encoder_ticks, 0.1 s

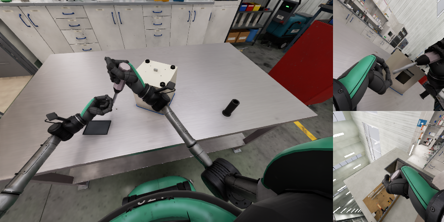R joints 19 0 -25 98 133 -41 -23, 456 96 320, -29 84 45, 90 8 43, 0, tips 36 65 102, 20 37 70, 6 35 70, -9 30 68, -21 28 67. L joints 14 40 -20 90 141 -41 -25, 510 134 108, -3 -100 -9, -98 5 -17, 0, tips 17 -42 106, 20 -52 107, 7 -45 63, -10 -43 56, -22 -42 51. Torso joints 229. Base. Camera 139 -18 510, 57 -15 -81, -22 -98 3
2266,2045,1764,3159,3564,1584,1781,0,36,65,102,20,37,70,6,35,70,-9,30,68,-21,28,67,2203,2504,1818,3071,3656,1583,1764,0,17,-42,106,20,-52,107,7,-45,63,-10,-43,56,-22,-42,51,229,0,0,2048

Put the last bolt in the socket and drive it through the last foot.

2268,2047,1763,3161,3562,1586,1783,0,34,73,97,21,42,53,5,43,56,-11,40,51,-23,40,47,2195,2489,1837,3076,3628,1576,1783,0,19,-48,102,20,-47,104,7,-45,63,-10,-44,56,-21,-42,51,229,0,0,2048
